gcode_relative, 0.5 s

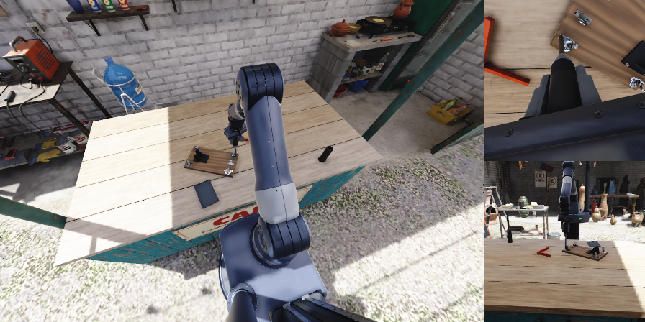R 596 -18 927, 15 4 -99, -29 96 0, 33. Base. Camera 9 131 1604, 54 -18 -82, -31 -95 0

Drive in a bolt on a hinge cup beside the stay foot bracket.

G91 G1 X0.7 Y-1.1 Z-1.3 A0.0 B0.0 C0.0 S0.0
